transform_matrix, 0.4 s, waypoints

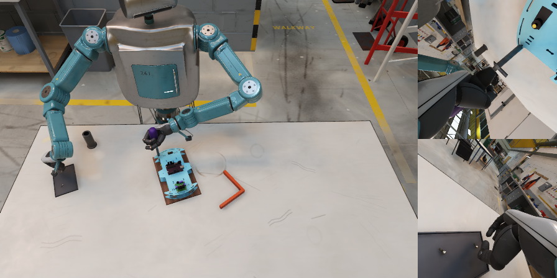R 467 -440 41, -10 -2 -99, -37 -93 6, 4, tips 18 33 106, 18 61 107, 7 44 74. L 465 -24 169, 86 -48 -16, 50 85 14, 0, tips 36 -63 103, 20 -35 71, 5 -34 70. Base. Camera 1229 234 1148, -64 0 -77, 1 100 -1
right matrix: 0.923 -0.372 -0.101 0.467 -0.376 -0.927 -0.021 -0.440 -0.086 0.057 -0.995 0.041; gripper: 0.004; thumb: 0.018 0.033 0.106; index: 0.018 0.061 0.107; middle: 0.007 0.044 0.074
left matrix: -0.072 0.499 0.864 0.465 0.206 0.855 -0.476 -0.024 -0.976 0.143 -0.165 0.169; gripper: 0.000; thumb: 0.036 -0.063 0.103; index: 0.020 -0.035 0.071; middle: 0.005 -0.034 0.070
base: 0.000 0.000 0.000

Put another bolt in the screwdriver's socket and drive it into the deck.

right matrix: 0.923 -0.372 -0.102 0.468 -0.375 -0.927 -0.021 -0.440 -0.086 0.058 -0.995 0.041; thumb: 0.018 0.034 0.106; index: 0.018 0.060 0.107
left matrix: -0.074 0.500 0.863 0.465 0.207 0.854 -0.477 -0.025 -0.975 0.144 -0.167 0.164; thumb: 0.034 -0.066 0.102; index: 0.022 -0.047 0.055; middle: 0.006 -0.043 0.057
